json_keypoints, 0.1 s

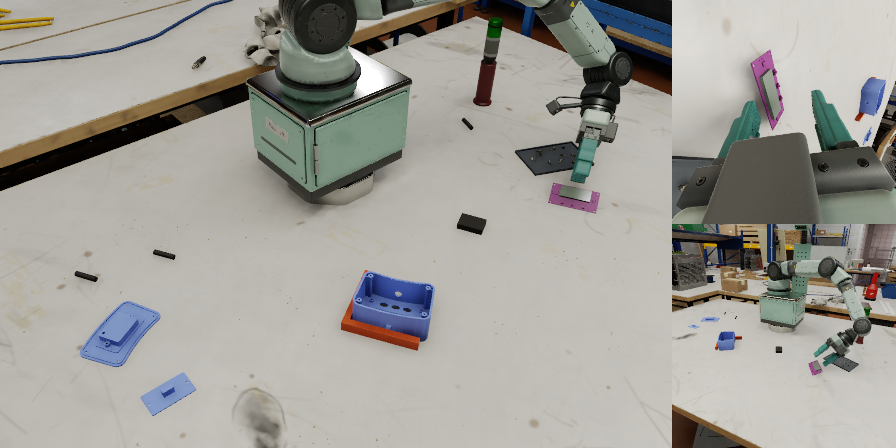R 369 364 58, 35 -63 -70, 34 -61 72, 60. Camera 875 -688 816, -59 48 -65, 63 78 0
{"arm": {"points": [327.8, 439.6, 141.5, 355.8, 388.5, 29.3, 382.9, 339.8, 86.7]}}

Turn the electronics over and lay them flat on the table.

{"arm": {"points": [328.0, 439.7, 139.4, 356.1, 389.1, 26.9, 383.2, 340.2, 84.1]}}
